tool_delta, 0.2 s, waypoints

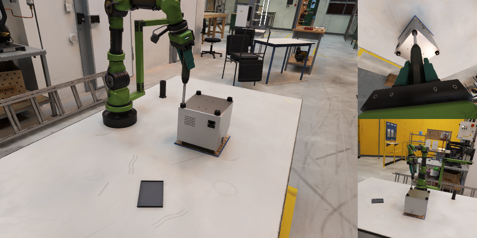R 44 211 888, 32 93 16, -45 0 89, 33. Camera 563, 2 45 90, 100 -5 0

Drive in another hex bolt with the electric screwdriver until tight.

R500500500500500500467
